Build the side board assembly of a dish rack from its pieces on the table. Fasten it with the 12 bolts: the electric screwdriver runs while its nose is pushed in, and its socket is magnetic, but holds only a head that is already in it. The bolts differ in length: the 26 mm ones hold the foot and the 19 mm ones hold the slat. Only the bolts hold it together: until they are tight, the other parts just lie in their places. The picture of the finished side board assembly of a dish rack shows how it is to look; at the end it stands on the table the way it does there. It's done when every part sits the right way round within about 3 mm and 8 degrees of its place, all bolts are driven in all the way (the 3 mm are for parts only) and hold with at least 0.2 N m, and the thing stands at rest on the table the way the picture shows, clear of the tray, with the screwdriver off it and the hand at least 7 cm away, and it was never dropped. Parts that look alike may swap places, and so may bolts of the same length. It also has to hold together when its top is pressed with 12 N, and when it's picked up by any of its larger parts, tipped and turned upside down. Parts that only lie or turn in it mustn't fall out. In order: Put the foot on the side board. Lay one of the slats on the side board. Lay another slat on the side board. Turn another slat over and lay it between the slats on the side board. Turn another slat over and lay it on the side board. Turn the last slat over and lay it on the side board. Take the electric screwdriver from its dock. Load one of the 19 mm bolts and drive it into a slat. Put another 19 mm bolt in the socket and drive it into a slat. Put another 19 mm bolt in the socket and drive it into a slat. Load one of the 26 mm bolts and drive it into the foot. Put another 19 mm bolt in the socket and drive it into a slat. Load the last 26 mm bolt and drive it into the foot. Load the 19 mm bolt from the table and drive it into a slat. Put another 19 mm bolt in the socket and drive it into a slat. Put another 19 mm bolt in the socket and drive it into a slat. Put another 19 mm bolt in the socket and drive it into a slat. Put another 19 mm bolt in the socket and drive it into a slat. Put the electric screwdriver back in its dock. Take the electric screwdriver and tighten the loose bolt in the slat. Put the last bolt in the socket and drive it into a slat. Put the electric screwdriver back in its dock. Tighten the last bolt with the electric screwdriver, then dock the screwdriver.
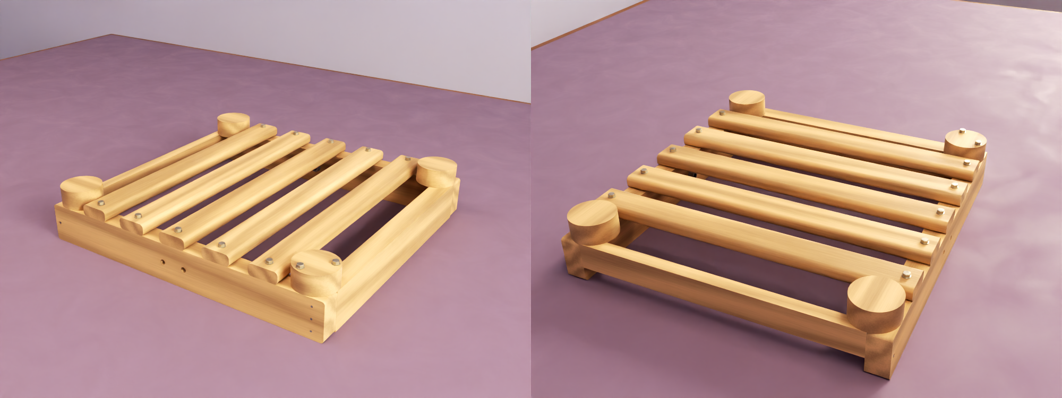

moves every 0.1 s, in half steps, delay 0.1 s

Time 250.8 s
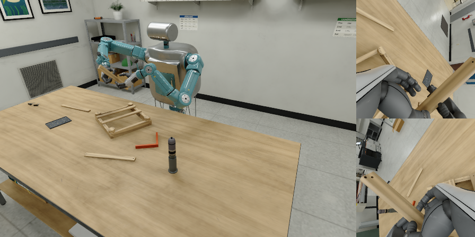C530 R392610587581500442459571442013t517528606i517566607m507545563e357580700 L401614586417504555537430561040t515481624i524425625m507425625e501646567

B498478482
B500490491
hold
hold
hold
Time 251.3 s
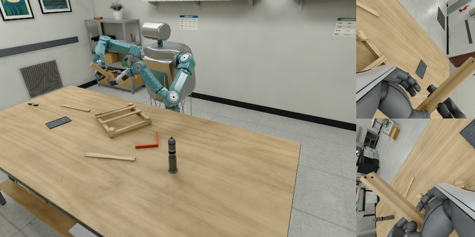C530 R380610599578500437456571445013t517528606i517566607m507545563e350580714 L388614598420504560540430559040t515481624i524425625m507425625e487646573

hold
hold
hold
hold
hold
hold
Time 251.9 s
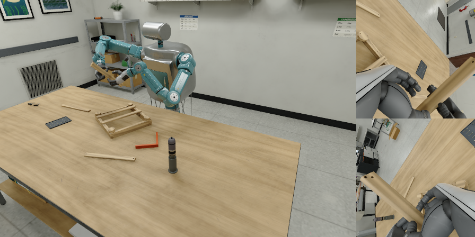C530 R380610599578500437456571445013t517528606i517566607m507545563e351580714 L388614598420504560540430558040t515481624i524425625m507425625e487646573

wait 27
L495500504502498501500
L490502508501498503500e498496499
L484504513501496503500e496494495
L478504515502496504500e491494499
L478502515
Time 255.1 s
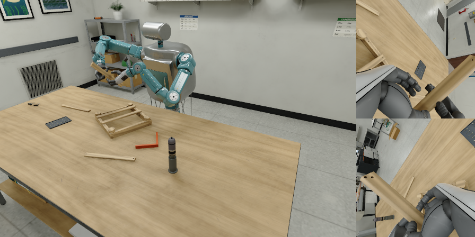C530 R380610599578500437456571445013t517528606i517566607m507545563e350580714 L386615600419502558540430559040t515481624i524425625m507425625e487646573

L482500512499498502500
L488500511
L490500508
hold
hold
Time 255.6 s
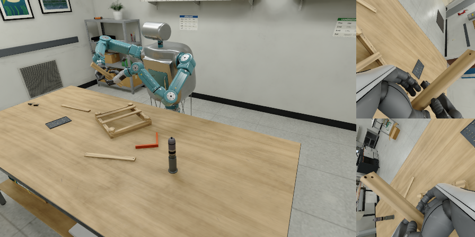C530 R380610599578500437456571445013t517528606i517566607m507545563e350580714 L382615602418501558541430559040t515481624i524425625m507425625e483645574

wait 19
Lt500496500i500504500m500504500
Lt500490500i500510500m500510500
Lt500498500i500501500m499500500
Lt500495499i500502499m499502499
Lt500494499i500501499m500501499
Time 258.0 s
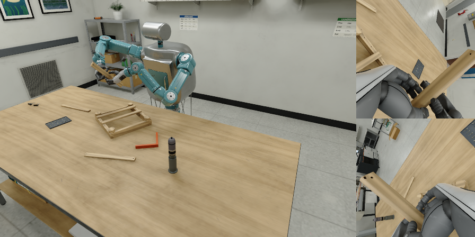C530 R380610599578500437456571445013t517528606i517566607m507545563e350580714 L382615602418501558541430559029t515475624i524432626m507431625e483645574

Lt500492498i500504499m500504499
L500500500t501494499
Lt501494499m500502500
hold
hold
